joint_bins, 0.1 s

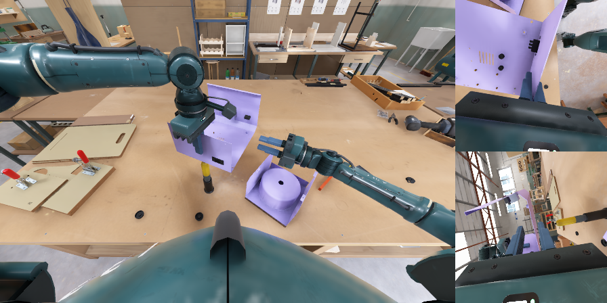R joints 31 55 -52 101 -17 27 -16, 497 -119 301, 44 90 0, 0 0 -100, 29. L joints 106 29 -99 106 104 -86 -41, 415 78 356, 0 0 -100, -90 44 0, 1. Torso joints 492. Base. Head 0 46. Camera 111 0 660, 69 0 -72, 0 -100 0

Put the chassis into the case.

134 120 123 124 124 123 130 40 128 128 128 128 128 128 128 0 128 128 128 128 128 128
